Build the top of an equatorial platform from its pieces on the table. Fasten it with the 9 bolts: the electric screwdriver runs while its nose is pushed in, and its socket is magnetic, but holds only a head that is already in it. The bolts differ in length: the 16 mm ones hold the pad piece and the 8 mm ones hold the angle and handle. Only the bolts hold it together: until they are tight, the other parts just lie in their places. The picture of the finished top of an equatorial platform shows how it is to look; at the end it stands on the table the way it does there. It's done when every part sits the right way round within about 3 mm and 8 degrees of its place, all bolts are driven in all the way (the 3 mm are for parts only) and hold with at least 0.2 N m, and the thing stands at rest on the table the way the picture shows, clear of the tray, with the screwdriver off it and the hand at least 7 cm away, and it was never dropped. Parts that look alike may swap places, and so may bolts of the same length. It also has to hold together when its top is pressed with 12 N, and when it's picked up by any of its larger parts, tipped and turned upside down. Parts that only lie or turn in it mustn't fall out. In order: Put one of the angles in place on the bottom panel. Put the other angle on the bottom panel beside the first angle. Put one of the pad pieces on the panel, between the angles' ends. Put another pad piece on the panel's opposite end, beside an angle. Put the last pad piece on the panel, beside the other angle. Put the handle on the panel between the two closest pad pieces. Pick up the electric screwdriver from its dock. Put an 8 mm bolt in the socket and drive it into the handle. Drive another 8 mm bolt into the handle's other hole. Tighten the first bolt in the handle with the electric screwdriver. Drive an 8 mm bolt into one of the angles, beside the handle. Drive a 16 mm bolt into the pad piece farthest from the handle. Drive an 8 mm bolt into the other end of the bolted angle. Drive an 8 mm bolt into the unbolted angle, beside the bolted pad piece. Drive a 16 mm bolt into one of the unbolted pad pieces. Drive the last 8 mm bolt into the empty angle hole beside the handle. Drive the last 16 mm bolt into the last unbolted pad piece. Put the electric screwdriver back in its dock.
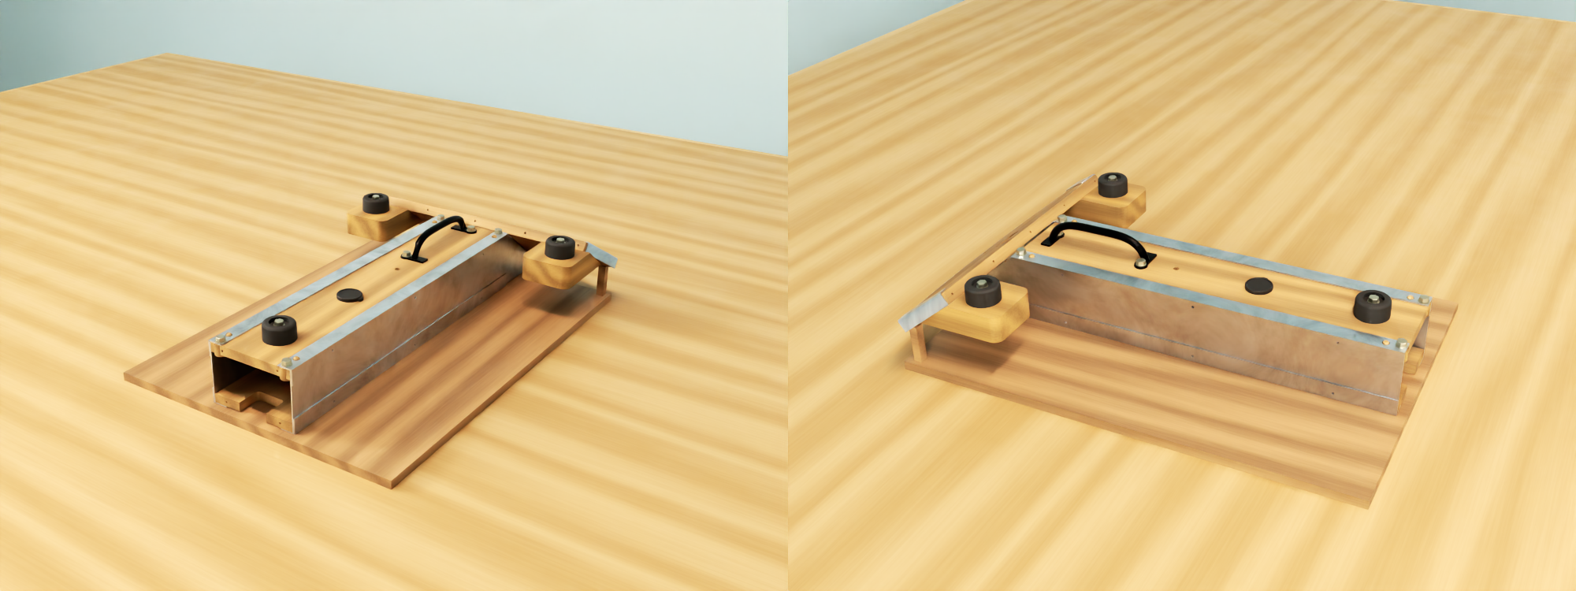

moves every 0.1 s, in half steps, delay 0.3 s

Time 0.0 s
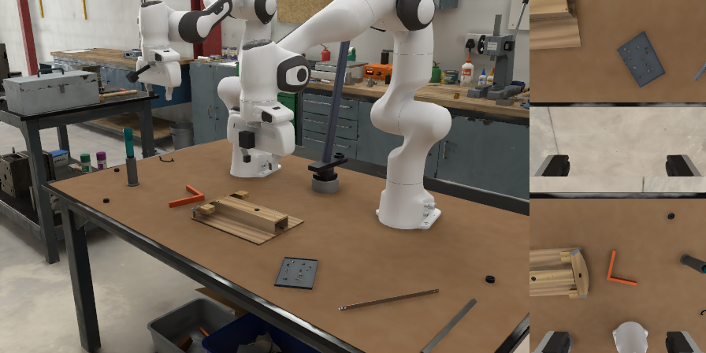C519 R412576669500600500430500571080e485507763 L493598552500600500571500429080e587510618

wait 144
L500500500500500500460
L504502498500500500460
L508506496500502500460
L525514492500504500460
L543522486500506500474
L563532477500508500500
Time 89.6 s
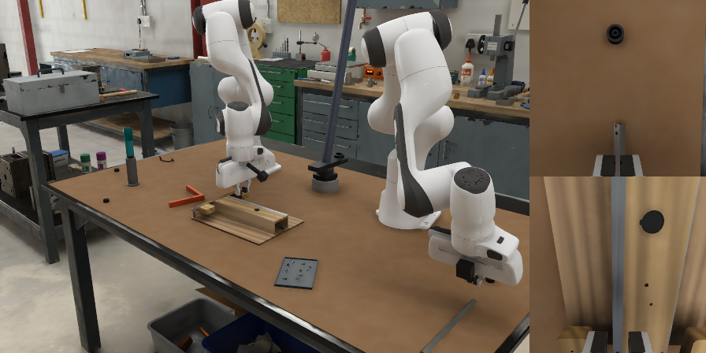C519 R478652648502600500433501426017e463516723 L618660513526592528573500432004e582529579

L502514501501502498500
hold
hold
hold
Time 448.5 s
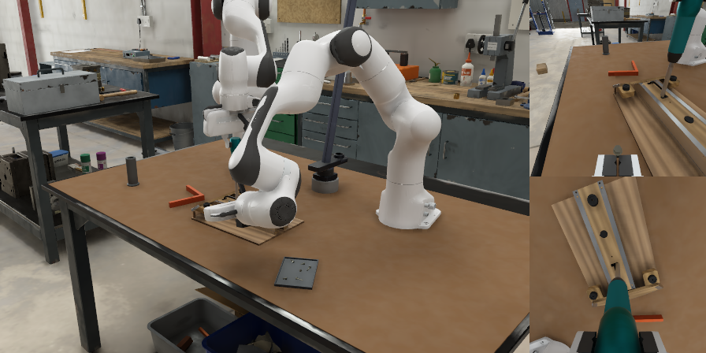C519 R474610640500600500413500450035e478507747 L472638586453529583587500550002e545537610

hold
R500506503
hold
hold
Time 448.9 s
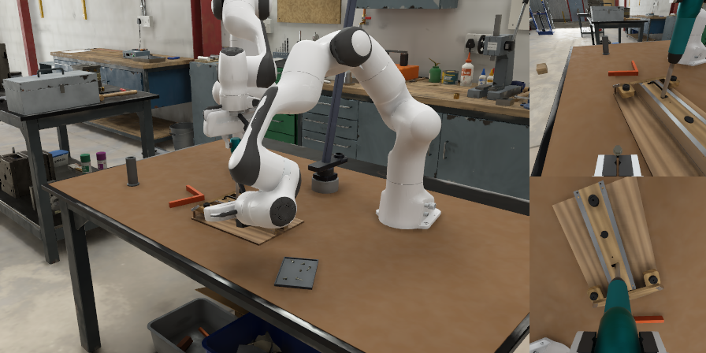C519 R474610640501600500413501450035e478507747 L472638586453529583587500550002e545537610

R499508502
hold
R500508503
hold
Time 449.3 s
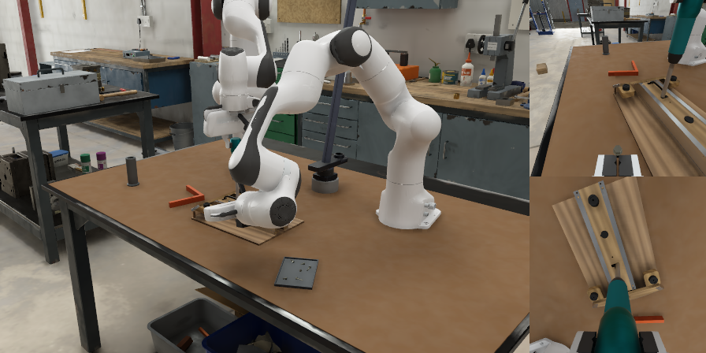C519 R474610640501600500413500450035e478507747 L472638586453529583587500550002e545537610

hold
hold
R499506502
hold
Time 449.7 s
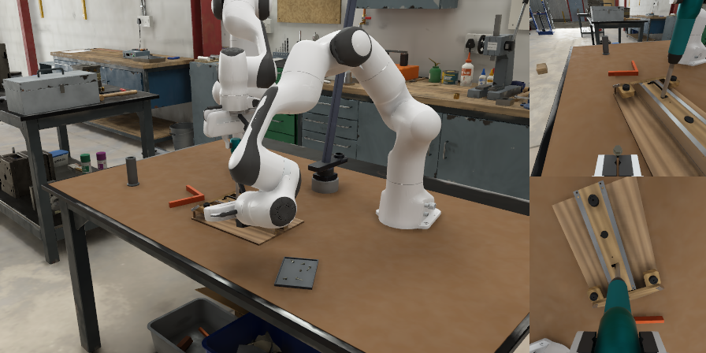C519 R474610640501600499413500450035e478507747 L472638586453529583587500550002e545537610

hold
hold
R500508503
hold
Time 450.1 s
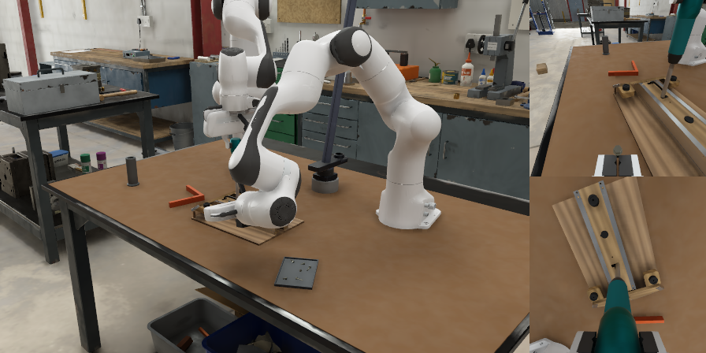C519 R474610640501600500413501450035e478507747 L472638586453529583587500550002e545537610

R502508501
hold
hold
hold
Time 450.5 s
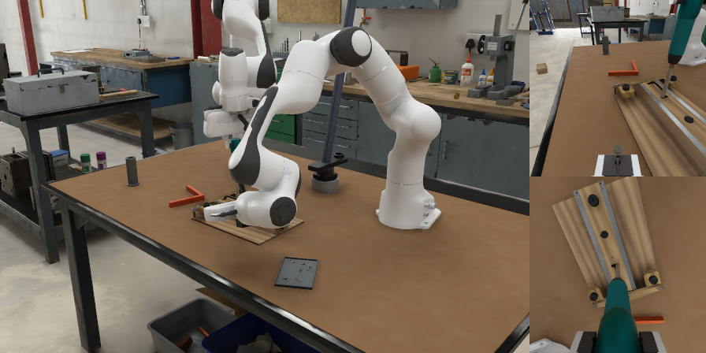C519 R474611640501600499413500450035e478507747 L472638586453529583587500550002e545537610

hold
hold
hold
hold
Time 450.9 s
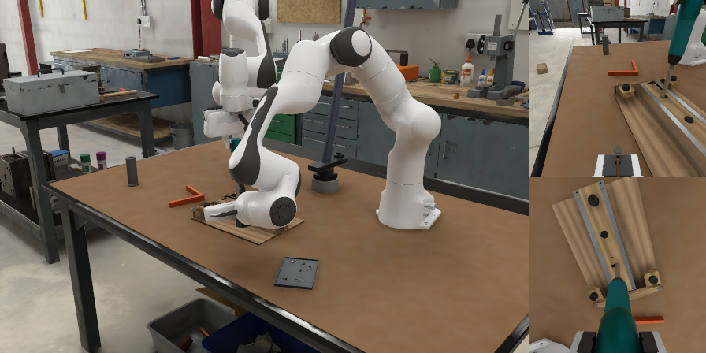C519 R474611640500600500413500450035e478507747 L472638586453529583587500550002e545537610

hold
hold
hold
hold
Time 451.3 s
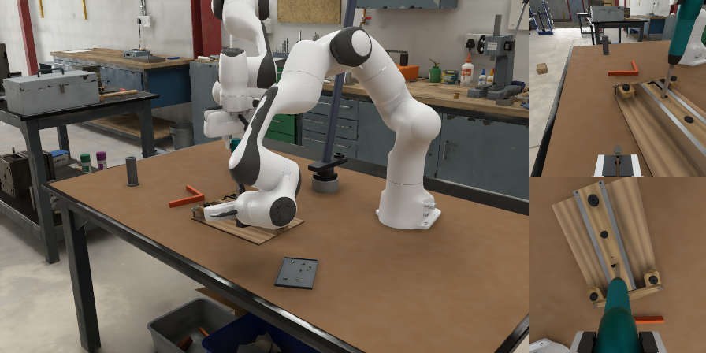C519 R474611640500600500413500450035e478507747 L472638586453529583587500550002e545537610

hold
R500508500
hold
hold
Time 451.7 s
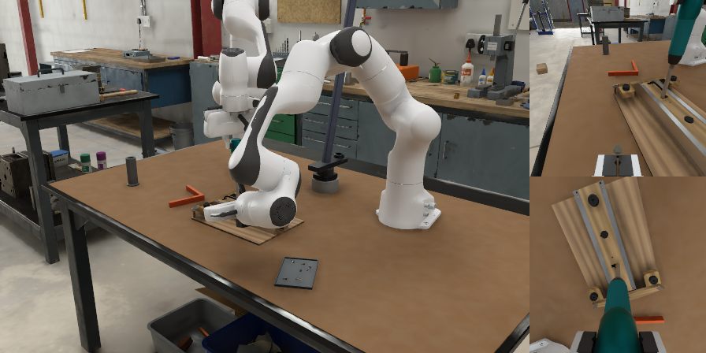C519 R474611640500600500413500450035e478507747 L472638586453529583587500550002e545537610

hold
hold
hold
R499506502
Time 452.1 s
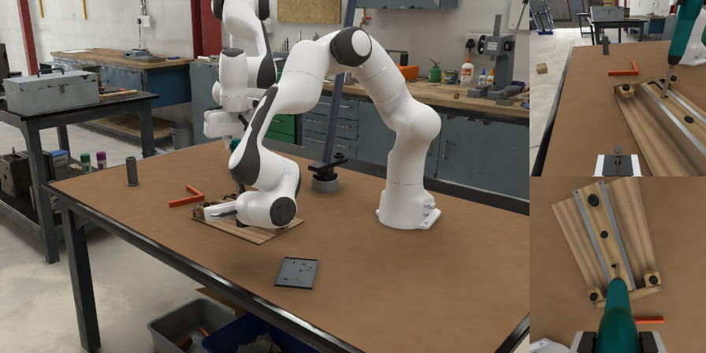C519 R474611640501600500413500450035e478507747 L472638586453529583587500550002e545537610

hold
hold
hold
hold
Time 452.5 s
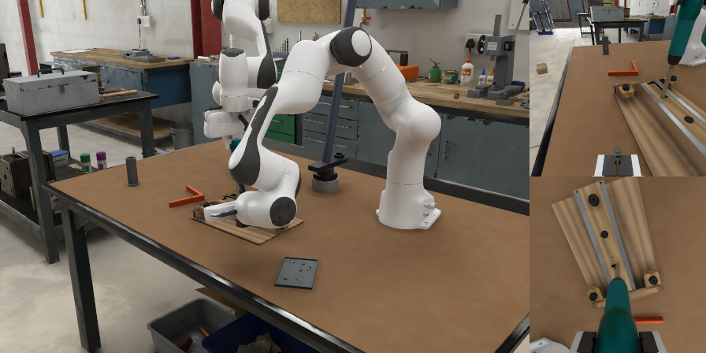C519 R474611640501600500414501449035e478507747 L472638586453529583587500550002e545537610

hold
hold
hold
hold
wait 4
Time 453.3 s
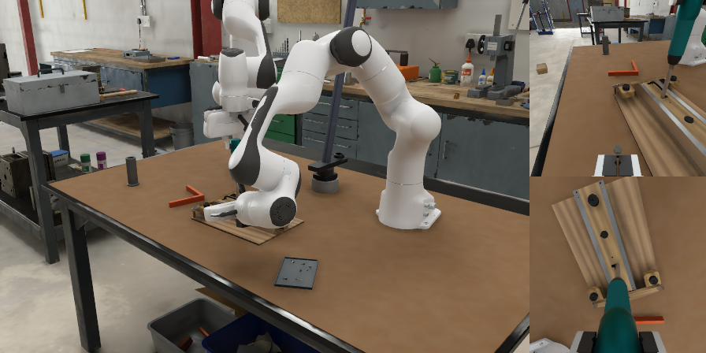C519 R474611640501600500413501450035e478507747 L472638586453529583587500550002e545537610

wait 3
R500504503500498500500
R500500503500494500500
R499498502502492501500
R500498500502494501500
R500494500
R500488500
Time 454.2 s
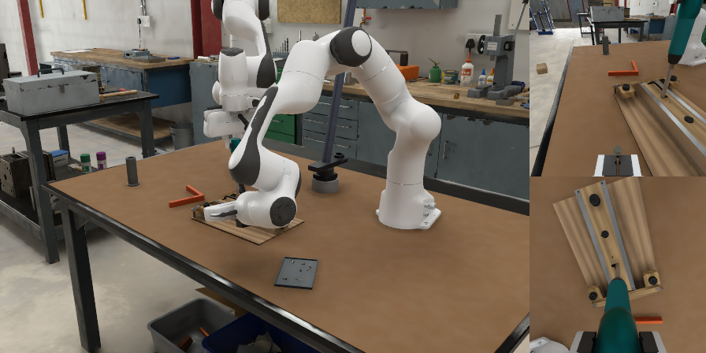C519 R474610640501600500415501447035e478507747 L472638586453529583587500550002e545537610

R498482499
R498478499
R500482500500498500500
R502480501
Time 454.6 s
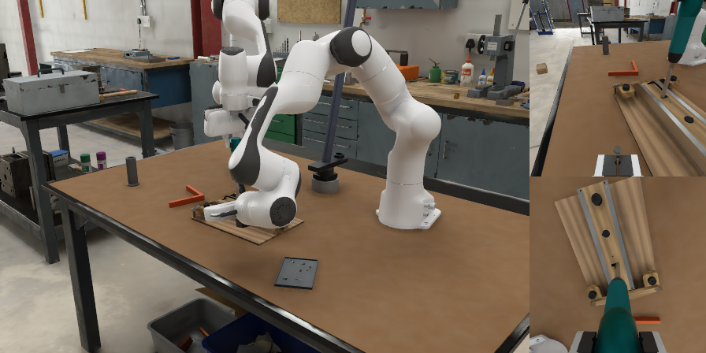C519 R474609640500600500416500446035e478507747 L472638586453529583587500550002e545537610

R501466498
R501448496
R499434492
R497430485
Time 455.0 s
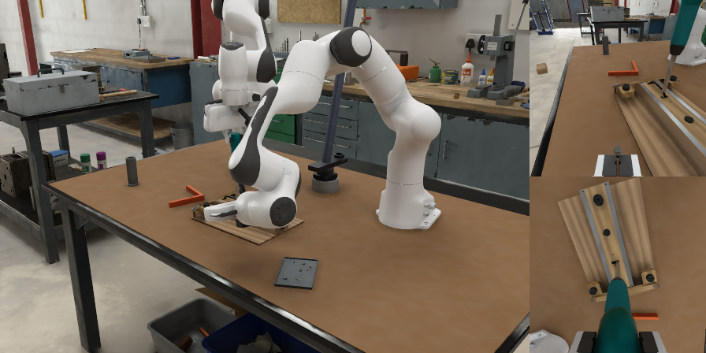C519 R474605640500600500416500445035e478507749 L472638586453529583587500550002e545537610

R494440464500502500500
R490456440
R488472420500504500500
R487480406
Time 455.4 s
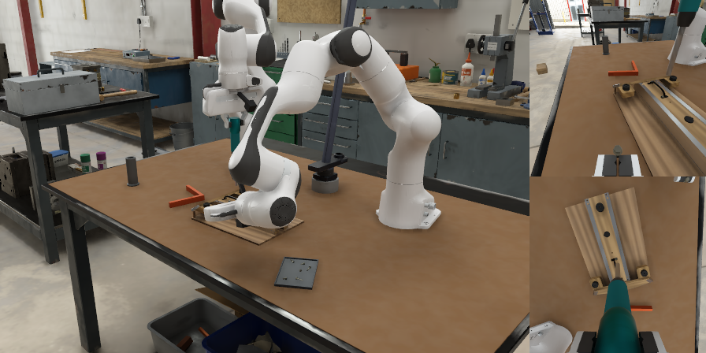C519 R474590636500600500416500446035e478507751 L472638586453529583587500550002e545537609

R488486399500504500500
R489488397498504499500
R488488399497504500500
R484490403497504500500
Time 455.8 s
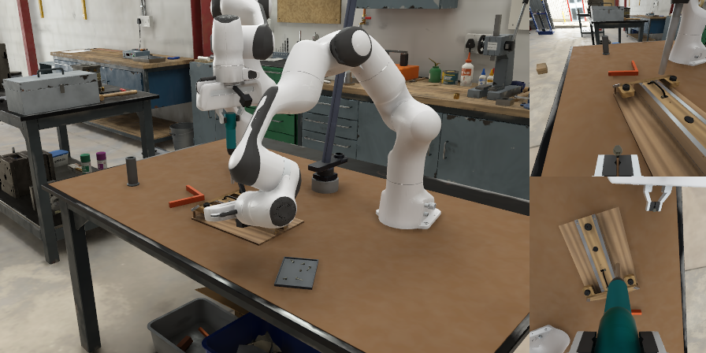C519 R471586617501600501415501448035e477510734 L472638586453529583587500550002e545537610

R487494422
R492496441
R497494463
R497496482499502502500
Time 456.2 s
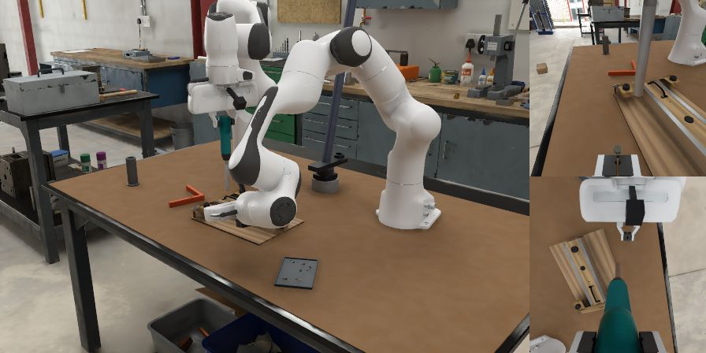C519 R468584599501600501413501450035e476516720 L472638586453529583587500550002e545537610

hold
hold
hold
hold
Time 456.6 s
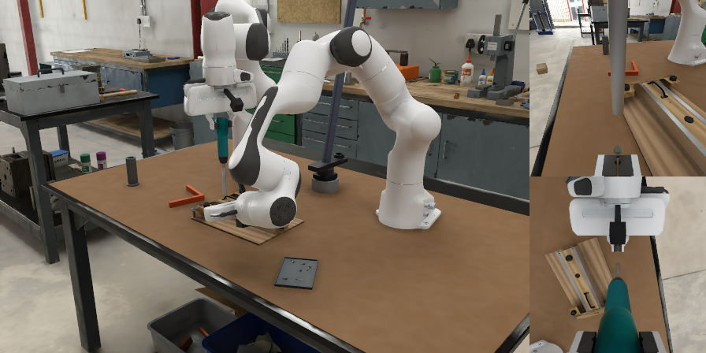C519 R468583592501600500413500451035e476521712 L472638586453529583587500550002e545537610

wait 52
L500500500500500500509
L498498506502500501500
L494496513
L488494521502500501500
L483494527502502501500
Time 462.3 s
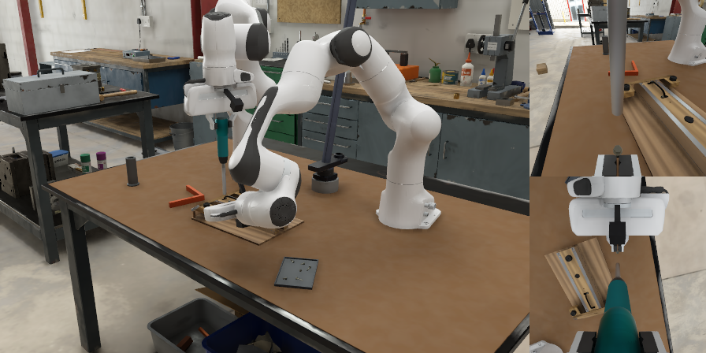C519 R468584592500600500413500451035e476521712 L472638586453529583587500550002e545537610

L484494526502502501500
L490492518
L496494507502500501509
L499496502
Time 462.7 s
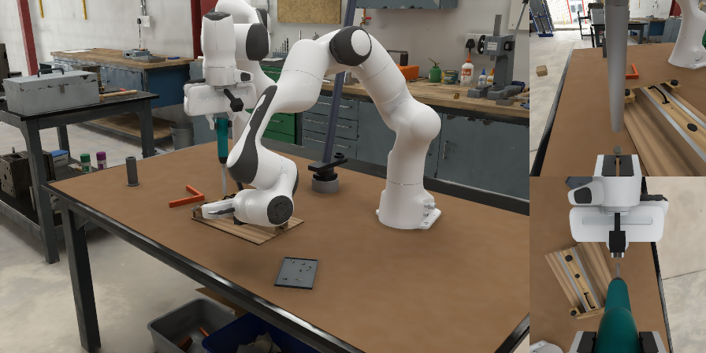C519 R468584592500600500413500451035e476521712 L469638590453527584587500549003e545537611

hold
hold
hold
hold
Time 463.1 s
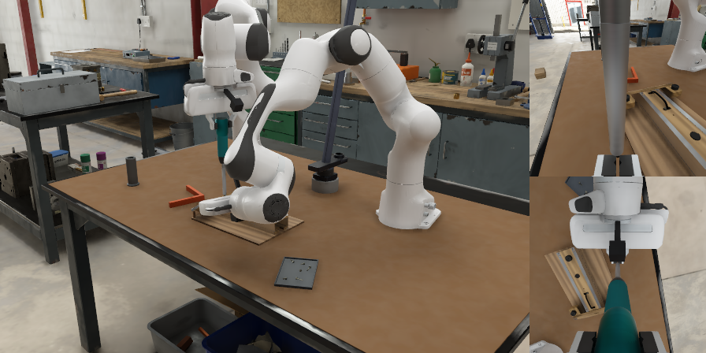C519 R468584592500600500413500451035e476521712 L468636592453526584587500549003e546536611

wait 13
L500500500496496499500
L500500500494494498500
L500498500495496496500
L500498500
L498494499
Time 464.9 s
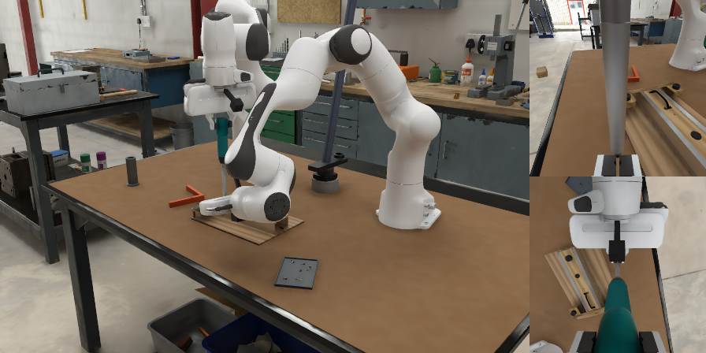C519 R468584592500600500413500451035e476521712 L468636592451528583586501551003e546535612

hold
L500494500
L499494502
hold
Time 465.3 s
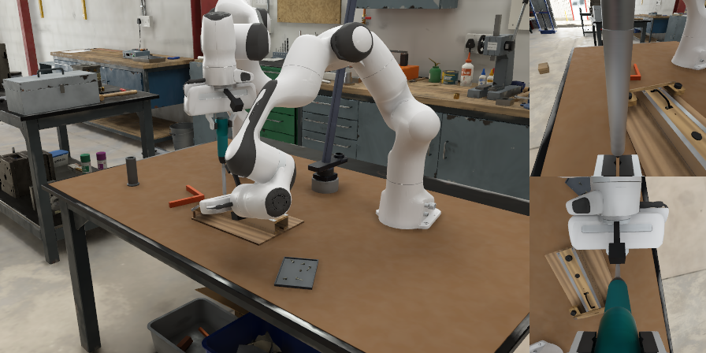C519 R468583592500600500413500451035e476521712 L468636592451530582586500551003e547534613

L500498500503500503500
L500498500512502507500
L499498502519502511500
L499498502523502514500
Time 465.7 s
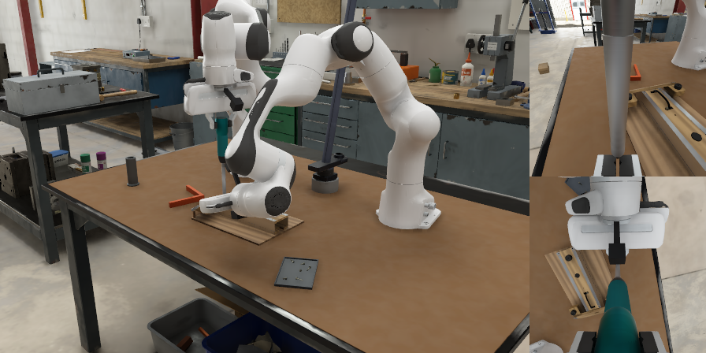C519 R468583592500600500413500451035e476521712 L468635592451529582586500551003e547534613

L499498502524502515500
L499498502524502515500e482534477
L500500503522502511500
L499498502513500506500
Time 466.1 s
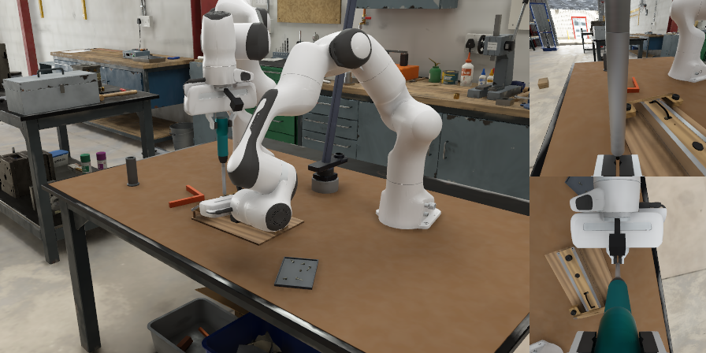C519 R468583592500600500413500451035e476521712 L468635593451514586587500550003e545538609

L500498500505500504500
hold
L501500498500500500500
hold
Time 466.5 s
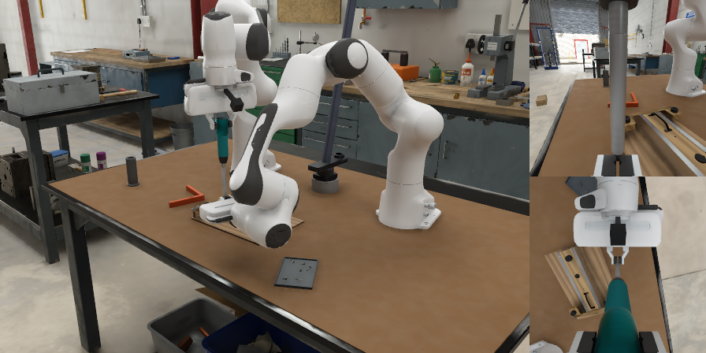C519 R468583592500600500413500451035e476521712 L467635593451500587587500549003e542544605

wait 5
L500498500500500500490
hold
hold
L500496500
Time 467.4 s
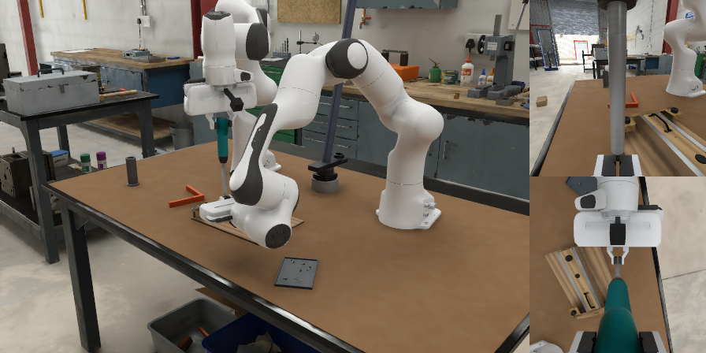C519 R468583592500600500413500451035e476521712 L468635593451500587587500549003e542544604

L500492500
L499490502
L499488502
hold
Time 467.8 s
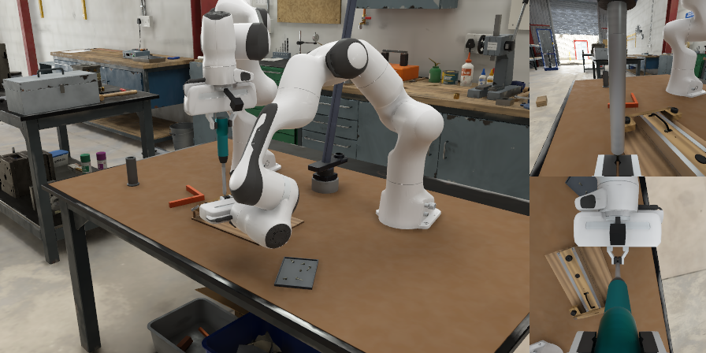C519 R468583592501600500413500451035e476521712 L468635593451500587587500549002e542543605

hold
hold
hold
L500500500
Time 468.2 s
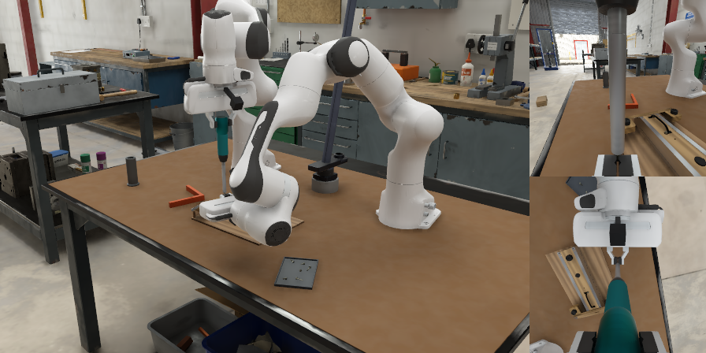C519 R468583592500600500413500451035e476521712 L468634593451500587587500549002e543543605

L500506500
hold
hold
hold
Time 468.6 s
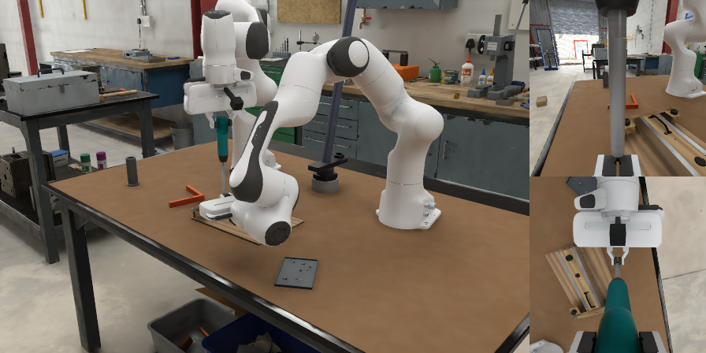C519 R468583592500600500413500451035e476521712 L468634593451500587587500549002e543543605

hold
hold
hold
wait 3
L501500498500500500514
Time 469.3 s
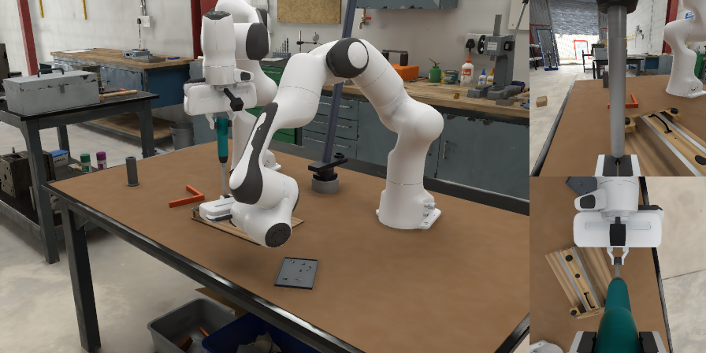C519 R468583592501600500413500451035e476521712 L468635593451500587587500549001e543543605

L501500498500500500508
L500502500
L501504496
L504506493
L511506478
L519506464
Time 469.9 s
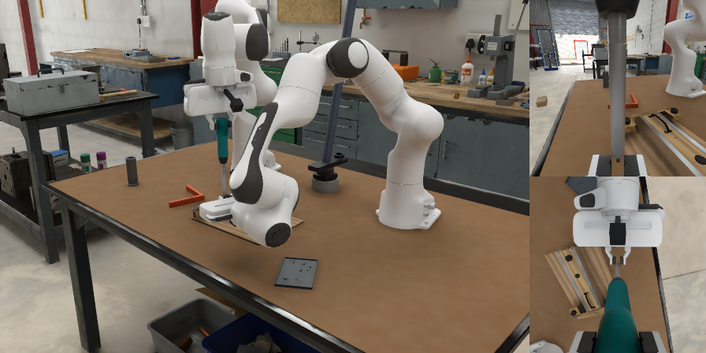C519 R467584592500600500413500451035e476521712 L468635593451500587587500549010e542544604

L527508452
L528508451
L521506463
L511502481
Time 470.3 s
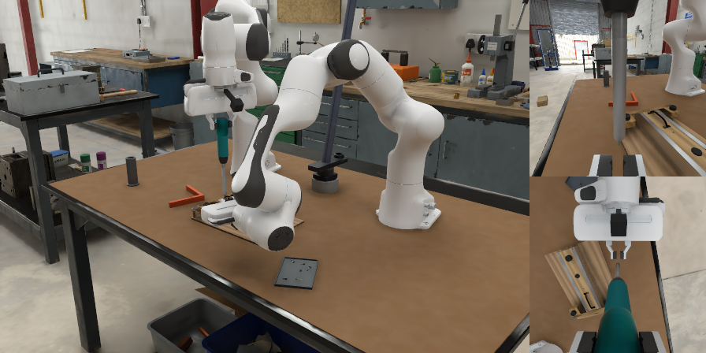C519 R468584592500600500413500451035e476521712 L470636587451500587587500549009e543545601

hold
L501500498
hold
hold
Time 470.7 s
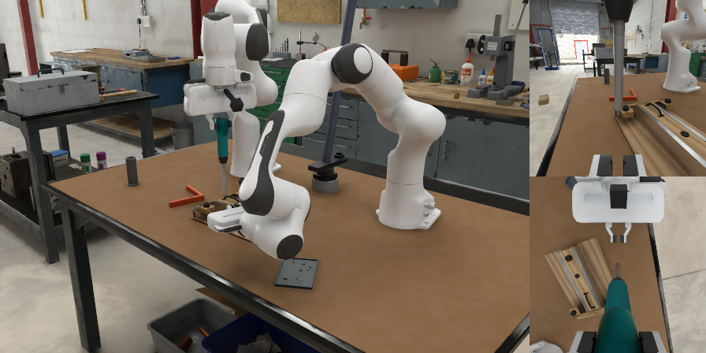C519 R468584592500600500413500451035e476521712 L474637581451500587587500549009e543547598

R500498500
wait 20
R500498503 L501500498498500499500
R499500510 L505500494495498496500
R499500523 L514502486489496491500e503484515
R498502543 L527506473477492481500
